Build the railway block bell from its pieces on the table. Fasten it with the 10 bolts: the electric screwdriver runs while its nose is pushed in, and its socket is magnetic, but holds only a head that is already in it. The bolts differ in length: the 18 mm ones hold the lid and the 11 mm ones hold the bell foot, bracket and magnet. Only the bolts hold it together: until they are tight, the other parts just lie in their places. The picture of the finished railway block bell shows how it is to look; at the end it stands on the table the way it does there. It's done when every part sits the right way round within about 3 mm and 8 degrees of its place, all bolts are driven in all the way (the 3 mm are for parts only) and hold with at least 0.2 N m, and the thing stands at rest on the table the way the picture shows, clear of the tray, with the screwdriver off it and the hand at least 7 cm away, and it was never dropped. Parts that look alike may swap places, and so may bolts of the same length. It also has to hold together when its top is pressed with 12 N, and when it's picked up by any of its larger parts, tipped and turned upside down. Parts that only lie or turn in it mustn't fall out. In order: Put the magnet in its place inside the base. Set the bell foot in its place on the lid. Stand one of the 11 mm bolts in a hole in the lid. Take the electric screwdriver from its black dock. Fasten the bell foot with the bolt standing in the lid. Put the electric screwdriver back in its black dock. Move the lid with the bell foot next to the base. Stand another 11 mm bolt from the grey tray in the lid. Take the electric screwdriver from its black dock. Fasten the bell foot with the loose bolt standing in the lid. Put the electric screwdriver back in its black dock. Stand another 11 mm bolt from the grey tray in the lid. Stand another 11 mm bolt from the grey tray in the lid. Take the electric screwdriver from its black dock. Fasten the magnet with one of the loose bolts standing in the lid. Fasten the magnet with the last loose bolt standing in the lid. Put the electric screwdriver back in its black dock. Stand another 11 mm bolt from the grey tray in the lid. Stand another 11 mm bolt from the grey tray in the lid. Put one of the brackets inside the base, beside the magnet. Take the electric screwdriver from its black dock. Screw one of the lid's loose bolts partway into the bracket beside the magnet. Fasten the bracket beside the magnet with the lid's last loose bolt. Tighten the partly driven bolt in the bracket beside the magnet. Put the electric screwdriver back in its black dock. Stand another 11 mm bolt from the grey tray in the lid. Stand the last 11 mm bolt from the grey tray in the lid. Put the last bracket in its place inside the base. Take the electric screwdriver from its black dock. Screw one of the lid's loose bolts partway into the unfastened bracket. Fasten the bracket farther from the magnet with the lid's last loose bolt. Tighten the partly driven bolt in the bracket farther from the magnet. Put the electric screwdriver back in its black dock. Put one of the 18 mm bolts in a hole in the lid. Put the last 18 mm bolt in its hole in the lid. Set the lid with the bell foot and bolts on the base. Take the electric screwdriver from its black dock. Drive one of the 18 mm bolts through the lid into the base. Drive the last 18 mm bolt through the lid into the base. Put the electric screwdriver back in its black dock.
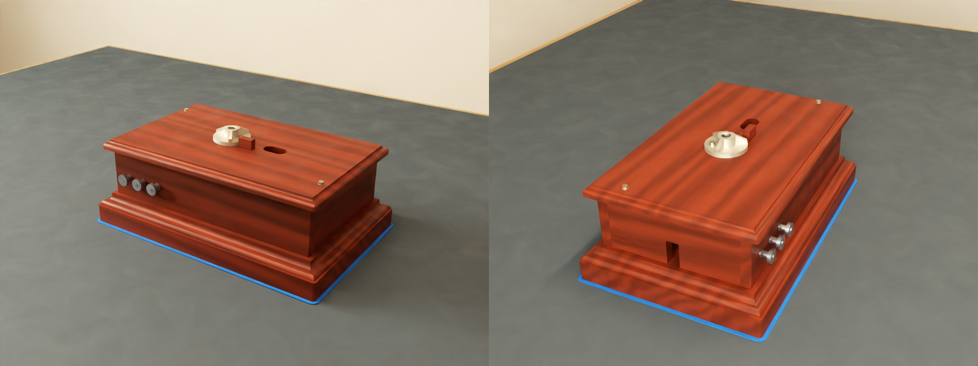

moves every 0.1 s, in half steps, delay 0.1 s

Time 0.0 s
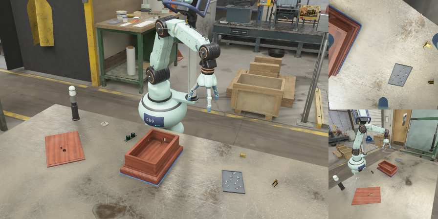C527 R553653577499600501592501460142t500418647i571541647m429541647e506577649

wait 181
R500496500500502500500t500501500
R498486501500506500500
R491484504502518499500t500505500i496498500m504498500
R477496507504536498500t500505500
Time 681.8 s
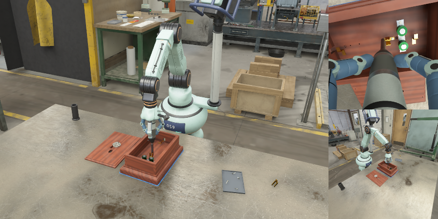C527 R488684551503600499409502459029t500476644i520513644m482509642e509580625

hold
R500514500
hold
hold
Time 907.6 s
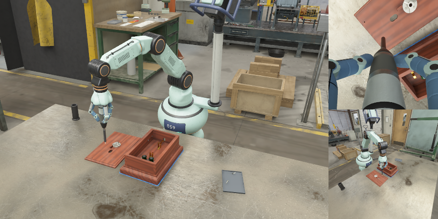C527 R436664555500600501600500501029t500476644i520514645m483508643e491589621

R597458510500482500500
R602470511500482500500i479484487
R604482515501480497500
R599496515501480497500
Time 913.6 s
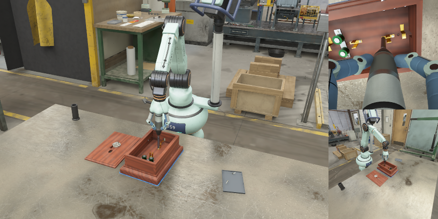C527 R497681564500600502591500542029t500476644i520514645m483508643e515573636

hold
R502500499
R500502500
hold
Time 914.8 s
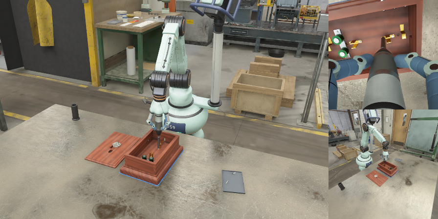C527 R497682564500600501591500542029t500476644i520514645m483508643e515573636

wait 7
R500500500
hold
R498498501
hold
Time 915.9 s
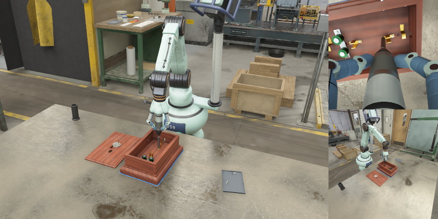C527 R497682564500600501591500542029t500476644i520514645m483508643e515573636

R496500502
hold
hold
hold
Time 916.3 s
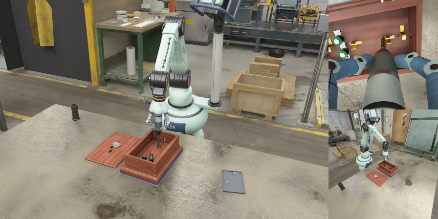C527 R497682565500600501591500542029t500476644i520514645m483508643e515573636

hold
Rm519492489
hold
hold
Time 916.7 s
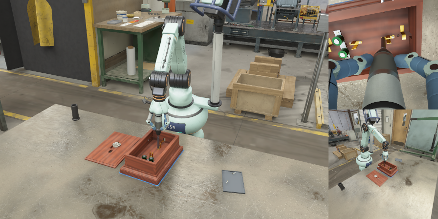C527 R497682565500600501591500542029t500476644i520514645m483508643e515573636

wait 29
Ri479484487
hold
hold
hold
hold
R502500499
R502504499
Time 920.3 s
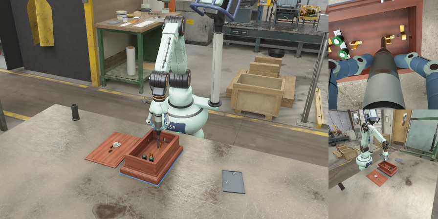C527 R497682565500600501591500542029t500476644i520514645m483508643e515573636

R500508500
R501510502m518491490
R501510502
R500510500
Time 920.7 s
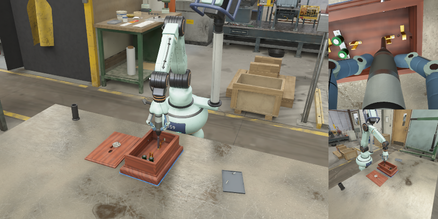C527 R497683565499600501591500542029t500476644i520514645m483508643e515573635

R500510500
R500510500
R500512500
hold
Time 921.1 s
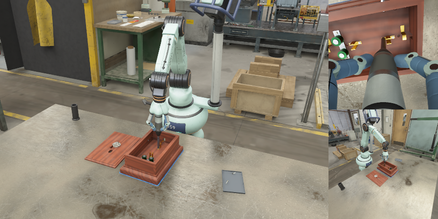C527 R497683565499600501591500542029t500476644i520514645m483508643e515574635

hold
R500512500
R501514502
hold
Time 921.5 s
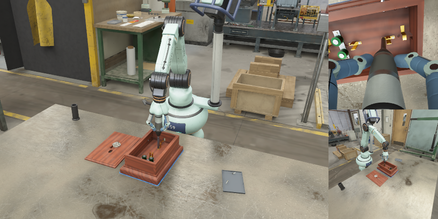C527 R497683565499600501591500542029t500476644i520514645m483508643e515574635

R500512500
hold
hold
R500514500
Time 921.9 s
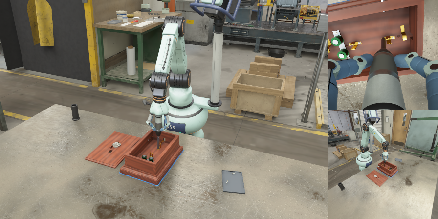C527 R497684565499600501591500542029t500476644i520514645m483508643e515574635

hold
Ri478486488
Ri477487487
hold
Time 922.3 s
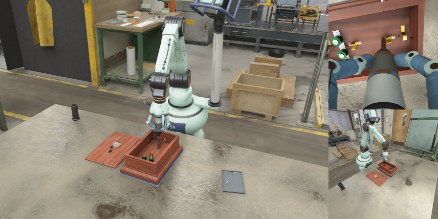C527 R497684564499600501591500542029t500476644i521513645m483509643e515574635

Rm517490490
hold
R501514502
hold
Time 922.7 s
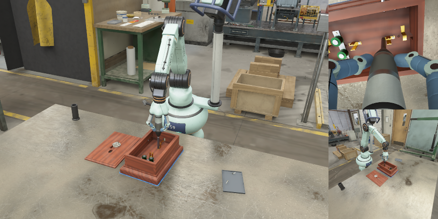C527 R497684565499600501591500542029t500476644i521514645m483508643e515574635

hold
R500512500
hold
R500514500
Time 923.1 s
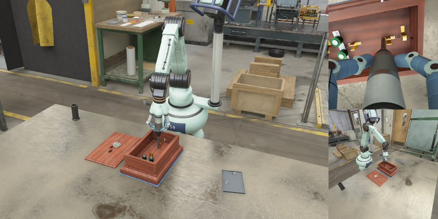C527 R497684565499600501591500542029t500476644i521514645m483508643e515574635

hold
hold
hold
Ri478487488
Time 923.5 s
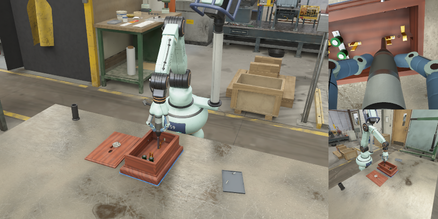C527 R497684565499600501591500542029t500476644i521514645m483508643e515574634

hold
hold
hold
R500514500
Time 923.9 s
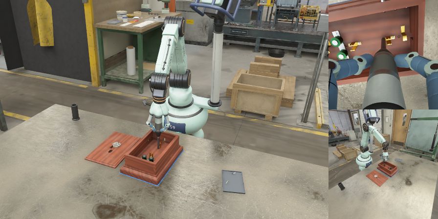C527 R497684565499600501591500542029t500476644i521514645m483508643e515574634

hold
hold
Ri475489487
Ri470495487m511484491
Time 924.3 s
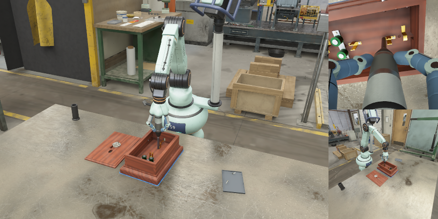C527 R497684564499600501590500543030t500476644i525508645m487513642e515574634

Ri470495487m511483491
hold
Ri473493487m514485490
R502512499
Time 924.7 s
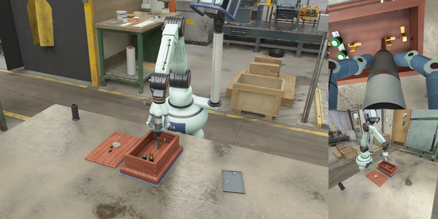C527 R497684565499600502591500542030t500476644i521513645m483510643e515574634

R502506499
R502500499m516485489
R501494497i475492488
R501490497i476492488
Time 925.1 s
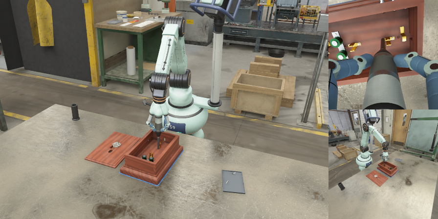C527 R497684565499600502591500542030t500476644i520513645m482509643e515574635

R501488497
R499482498i478491488m519487488
Rt500517492i480491489m521488487
R501492502i482490489m523489487
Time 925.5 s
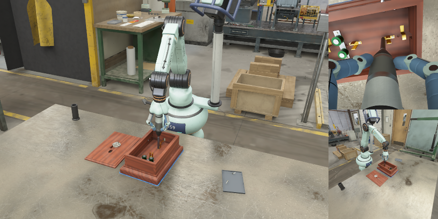C527 R497681564499600502591500542031t500476645i516515644m478507644e515573636

Ri482489490
Rm523490487
Ri483488490
hold
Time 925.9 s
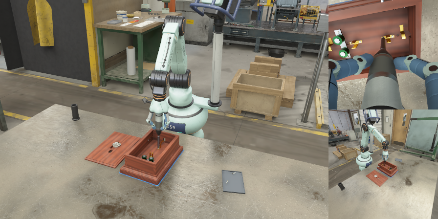C527 R497681565500600502591500542030t500476645i517515644m478507644e515573636

Rm523490487
hold
Rm524490487
R500482500
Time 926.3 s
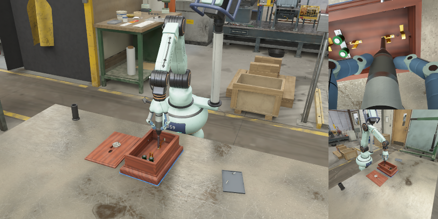C527 R497681565500600502591500542030t500476645i517515645m479507644e515573636

R500460500m524490487
R505450511
R514454524i482488490
R518476527498500501500m524490487
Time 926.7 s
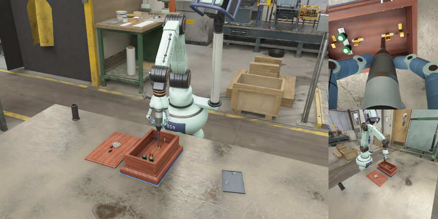C527 R498673566499600501591500542030t500476645i517515645m479508644e517570642

R515508521
R511522512
R504520504
R501510502i481489489
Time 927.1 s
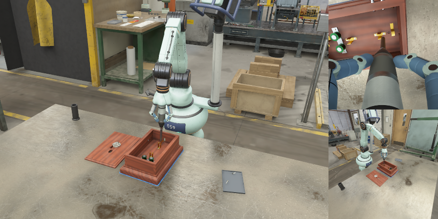C527 R501675570499600501591501542030t500476645i518514645m480509644e518570644

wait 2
Rt499517492
Rt499517492
Rt499517492
Rt499517492
Rt499517492
Rt499517492
R500500500t500516492i480485487m521491488
R496508502499500498500
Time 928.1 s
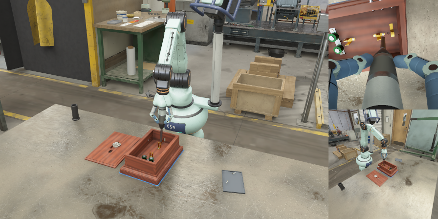C527 R501676570499600501591501542030t500476645i519514645m480509644e518570644

R496516504
R496518504499500498500
R496516502
R496512502
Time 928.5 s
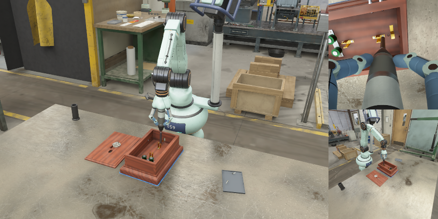C527 R500680571501600500591499542030t500476645i519513645m480509644e517571642

R498508501
R500504500
hold
hold
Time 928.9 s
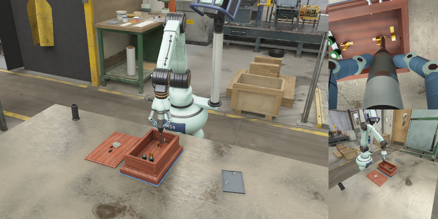C527 R500681571500600500591500542030t500476645i519513645m480509644e517571642

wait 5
R500500500
R503504501
R503510501
R500516500
R500520500
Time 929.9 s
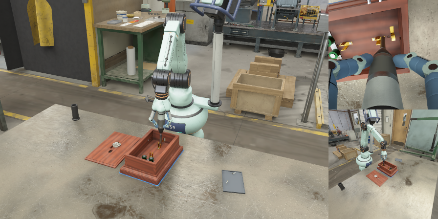C527 R500683571500600500591500542030t500476645i519513645m481509644e516571641

R500516500t500516493
Rm520490489
hold
hold
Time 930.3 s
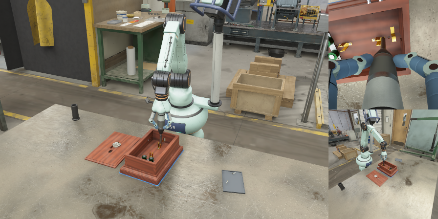C527 R500684571500600500591500542030t500476644i520513645m481509643e516571640

hold
hold
R501512502
hold
